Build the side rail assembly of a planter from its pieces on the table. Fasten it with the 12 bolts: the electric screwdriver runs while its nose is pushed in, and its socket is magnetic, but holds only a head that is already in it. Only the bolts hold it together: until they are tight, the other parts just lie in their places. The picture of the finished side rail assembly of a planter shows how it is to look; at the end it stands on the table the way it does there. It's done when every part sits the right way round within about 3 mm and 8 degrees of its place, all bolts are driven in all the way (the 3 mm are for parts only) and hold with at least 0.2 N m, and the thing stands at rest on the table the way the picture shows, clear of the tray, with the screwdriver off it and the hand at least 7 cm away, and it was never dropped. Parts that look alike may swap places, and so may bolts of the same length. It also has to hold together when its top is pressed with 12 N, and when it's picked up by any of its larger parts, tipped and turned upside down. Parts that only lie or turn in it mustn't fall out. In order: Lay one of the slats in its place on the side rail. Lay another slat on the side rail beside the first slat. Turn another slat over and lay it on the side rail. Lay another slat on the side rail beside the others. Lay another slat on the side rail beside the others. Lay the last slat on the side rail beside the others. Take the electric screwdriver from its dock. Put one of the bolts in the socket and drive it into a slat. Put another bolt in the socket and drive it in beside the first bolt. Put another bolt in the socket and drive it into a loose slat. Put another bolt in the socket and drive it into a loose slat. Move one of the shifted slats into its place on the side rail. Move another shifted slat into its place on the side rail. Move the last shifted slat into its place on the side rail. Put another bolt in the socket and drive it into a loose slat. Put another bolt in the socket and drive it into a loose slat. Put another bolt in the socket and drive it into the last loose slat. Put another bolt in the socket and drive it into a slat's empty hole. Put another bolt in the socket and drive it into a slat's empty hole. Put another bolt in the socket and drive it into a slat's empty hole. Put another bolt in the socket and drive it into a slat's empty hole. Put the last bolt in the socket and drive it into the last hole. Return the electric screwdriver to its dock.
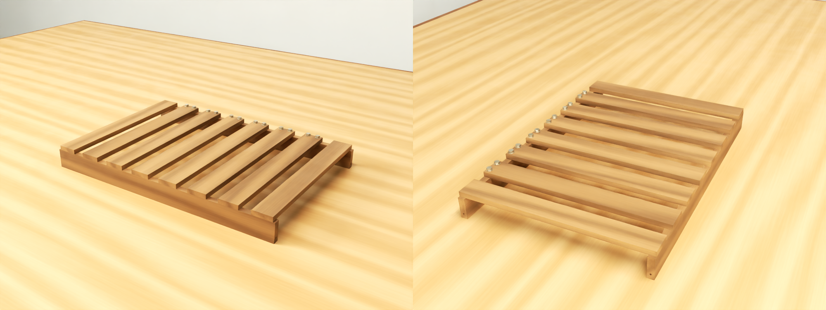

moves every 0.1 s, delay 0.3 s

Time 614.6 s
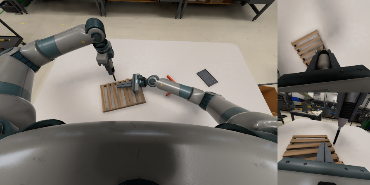C566 R456663333407536505506500600002e594629289 L452635346499600501507499600036e374581317

hold
hold
hold
hold
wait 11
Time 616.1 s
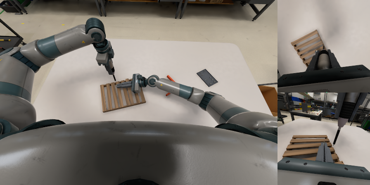C566 R456663333407536505506500600002e594629289 L452635346499600501507499600036e374581317

hold
hold
hold
hold
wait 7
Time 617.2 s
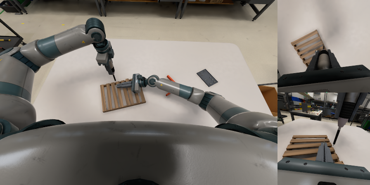C566 R456663333407536505506500600002e594629289 L452635346499600501507499600036e374581317

hold
hold
hold
hold
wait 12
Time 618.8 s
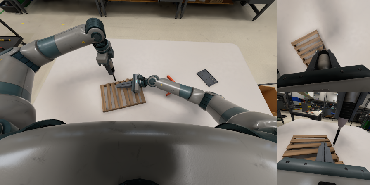C566 R456663333407536505506500600002e594629289 L452635346499600501507499600036e374581317

hold
hold
hold
hold
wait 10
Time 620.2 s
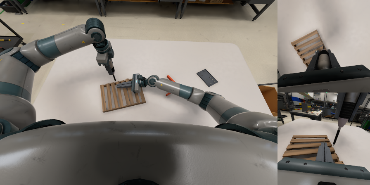C566 R456663333407536505506500600002e594629289 L452635346499600501507499600036e374581317

hold
hold
hold
hold
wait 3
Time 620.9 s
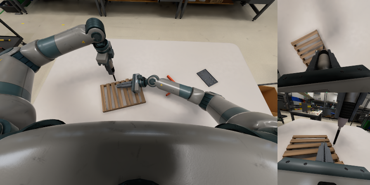C566 R456663333407536505506500600002e594629289 L452635346499600501507499600036e374581317

hold
hold
hold
hold
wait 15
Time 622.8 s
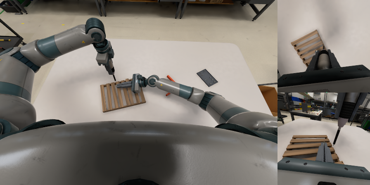C566 R456663333407536505506500600002e594629289 L452635346499600501507499600036e374581317

hold
hold
hold
hold
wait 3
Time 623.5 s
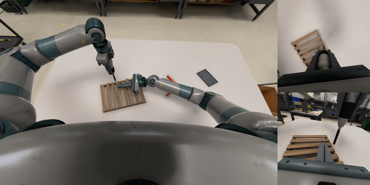C566 R456663333407536505506500600002e594629289 L452635346499600501507499600036e374581317

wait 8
L502498499
L503498499
L504500499
L505502499
L504504499
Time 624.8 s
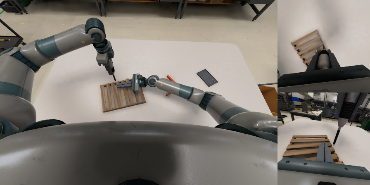C566 R456663333407536505506500600002e594629289 L452635346499600501507499600036e374581317

L503504499
L502503499
L501503499
L501502499
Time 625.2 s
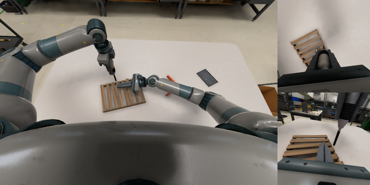C566 R456663333407536505506500600002e594629289 L453636346499600501507499600036e375582317

L501502499
L500501499
hold
L499499498
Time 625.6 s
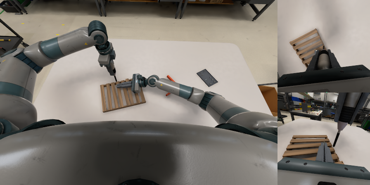C566 R456663333407536505506500600002e594629289 L454638346499600501507499600036e375582317

L498498498
hold
hold
hold
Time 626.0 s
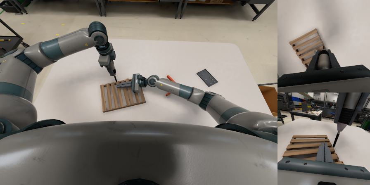C566 R456663333407536505506500600002e594629289 L453638346499600501507499600036e375583316

L501498499
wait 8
L500499499
hold
L500500498
hold
L500500498
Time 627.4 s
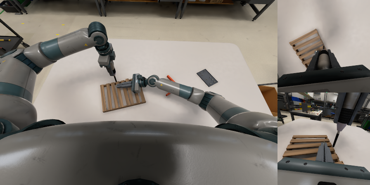C566 R456663333407536505506500600002e594629289 L453638346499600501507499600036e375583316

hold
hold
L501499499
hold
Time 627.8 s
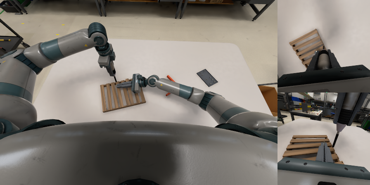C566 R456663333407536505506500600002e594629289 L453639346499600501507499600036e374583316

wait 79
R500501499
R501504499
R501507498
R501507498
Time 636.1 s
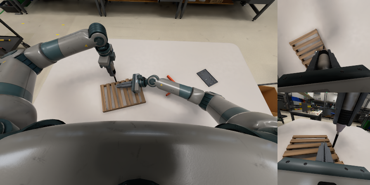C566 R456663333407536505506500600002e594629289 L453639346499600501507499600036e374583316

R500507498
R500505499
R500504499
R500503499
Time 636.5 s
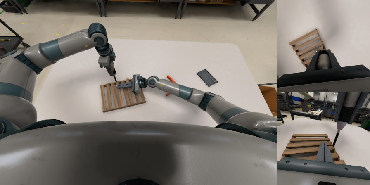C566 R456665333407536505506500600002e593629289 L453639346499600501507499600036e374583316

R500502499
R501502499
R501501499
hold
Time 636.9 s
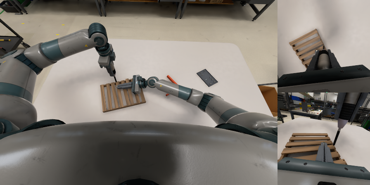C566 R456667333407536505506500600002e593630288 L453639346499600501507499600036e374583316

R501502499
hold
hold
L500499499
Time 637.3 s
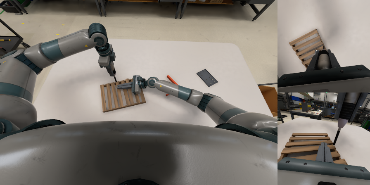C566 R456667333407535505506500600002e592630288 L453639346499600501507499600036e374583316

hold
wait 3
Re497507495
hold
hold
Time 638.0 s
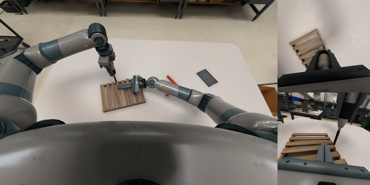C566 R456667333407535505506500600002e592631288 L453639346499600501507499600036e374583316

hold
hold
hold
hold
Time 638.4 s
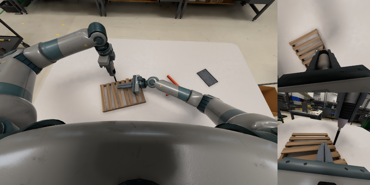C566 R456667333407535505506500600002e592632286 L453639346499600501507499600036e374583316

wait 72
L501501499
L501502499
hold
L500502499
L500502499
hold
L500502499
L500502499
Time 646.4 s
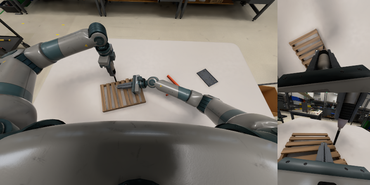C566 R456667333407535506506500600002e592632286 L453639346499600501507499600036e374583316

L500502499
L500502499
hold
L500502499
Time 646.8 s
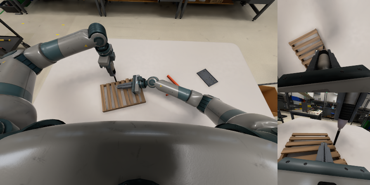C566 R456667333407535505506500600002e592632286 L453639346499600501507499600036e374583316

L500503499
hold
L500502499
hold
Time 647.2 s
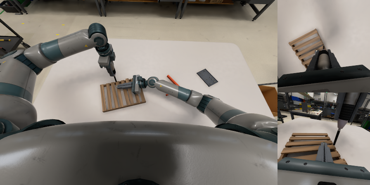C566 R456667333407535506506500600002e592632286 L453639346499600501507499600036e374583316

L500502499
hold
hold
L500503499
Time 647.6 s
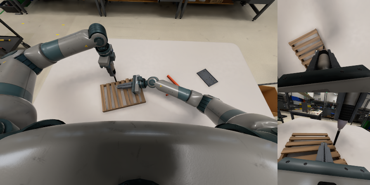C566 R456667333407535506506500600002e592632286 L453640346499600501507499600036e374583316

hold
L500502499
hold
hold
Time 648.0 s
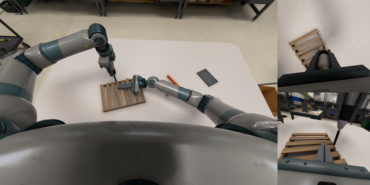C566 R456667333407535506506500600002e592632286 L453640346499600501507499600036e374583316

hold
hold
hold
hold
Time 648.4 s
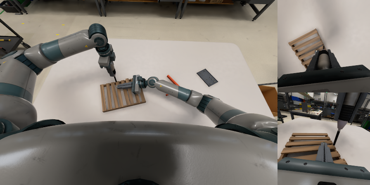C566 R456667333407535506506500600002e592632286 L453640346499600501507499600036e374583316

hold
hold
L500502499e502507498
hold
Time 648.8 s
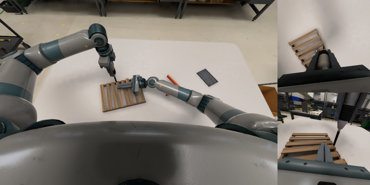C566 R456667333407535506506500600002e592632286 L453640346499600501507499600036e374583316

hold
hold
hold
L500502499
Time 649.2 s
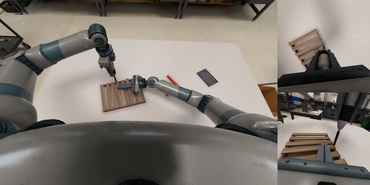C566 R456667333407535506506500600002e592632286 L453640346499600501506499600036e374585316

L500503499
hold
hold
hold
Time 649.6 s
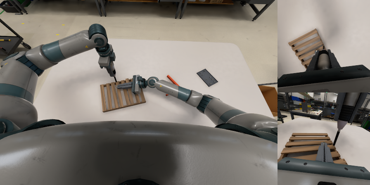C566 R456667333407535506506500600002e592632286 L453640346500600501506499600036e375585316

hold
hold
L500503499
hold
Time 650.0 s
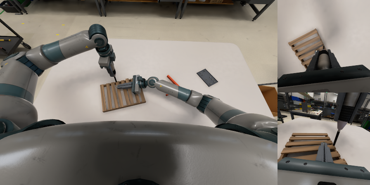C566 R456667333407535506506500600002e592632286 L453641346499600501506499600036e375585316

hold
hold
hold
hold
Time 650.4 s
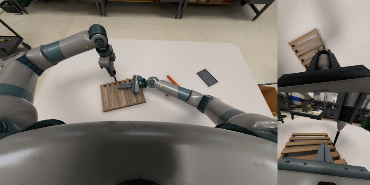C566 R456667333407535506506500600002e592632286 L453641346499600501506499600036e375585316

hold
L500503499
hold
hold
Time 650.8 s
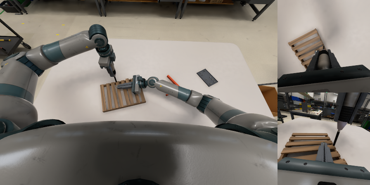C566 R456667333407535506506500600002e592632286 L453641346499600501506499600036e375585316

hold
hold
hold
L500502498500500500500
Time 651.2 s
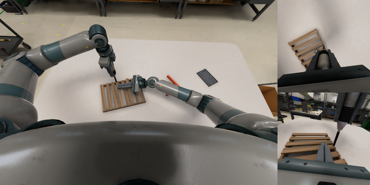C566 R456667333407535506506500600002e592632286 L453641346499600501506499600036e375585316

hold
hold
L500503499
hold
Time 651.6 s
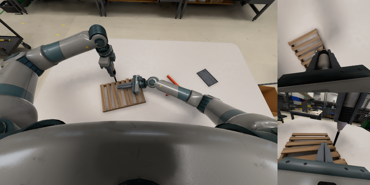C566 R456667333407535506506500600002e592632286 L453641346499600501506499600036e375585315

hold
hold
hold
hold
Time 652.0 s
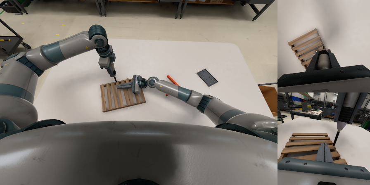C566 R456667333407535506506500600002e592632286 L453641346500600501506499600036e374586315

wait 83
L500501498
L500500498
L500498498
L501496499
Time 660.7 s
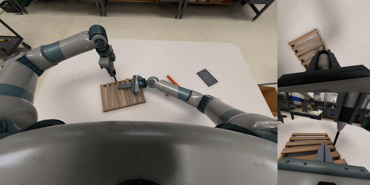C566 R456667333407535506506500600002e592632286 L453641346500600501506499600036e374586315

L501493499
L501489499e501492504
L501478499e498478508
R501501498 L502465498
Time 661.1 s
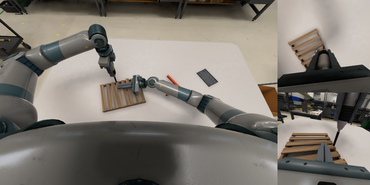C566 R456667333407535505506500600002e592632286 L453640346499600501506499600036e374585316

R501499498 L502452498e496456515
R500495500500500500500 L501445500e497452515
R498488509500500503500 L498443508e496447514
R494480522500500507500 L494449519e497450510
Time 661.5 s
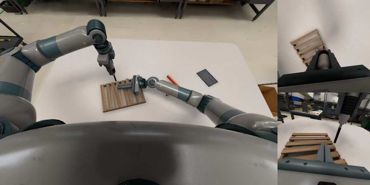C566 R456667333407535506506500600002e592632286 L453633345500600501506499600036e374578318

R490477539501500511500 L489465535
R487476552501500514500 L485481546
R486478561501501516500 L484494549
R485478563501501516500 L486500542
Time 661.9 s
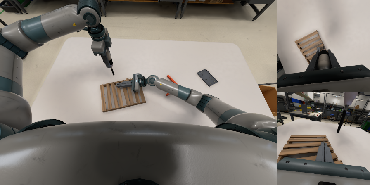C566 R455662338405531505505500600002e589631287 L452616350499600501506499600036e373562322

R484480557501501516500 L491502527
R484483547501501514500 L495502513
R487489529
R491494514 L500499500
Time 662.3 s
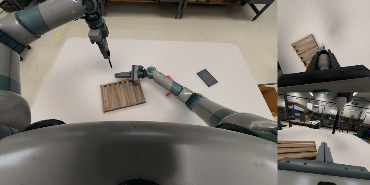C566 R450657357401514505505500600002e573634291 L447617364500600500506500600036e374561323

R496497504 L501498499500500500500
hold
hold
hold
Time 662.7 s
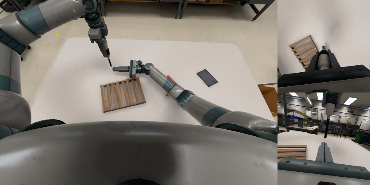C566 R447654365400506506506500600002e564634294 L447617365499600501506499600036e374561322

hold
hold
hold
hold
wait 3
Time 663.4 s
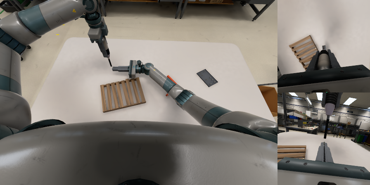C566 R447654365400506506506500600002e564634294 L447617365499600500506500600036e374561322

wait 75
L502498498
L504502498
L506505498
L505507498
L504506499
R501498499 L502505499
L501504499
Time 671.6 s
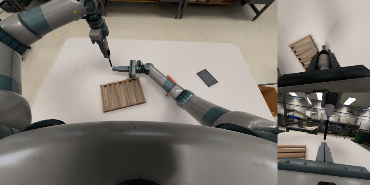C566 R447654365400506506506500600002e564634294 L448619365499600500506500600036e375562323

L501505498
L501505498
L501506498
L501507499
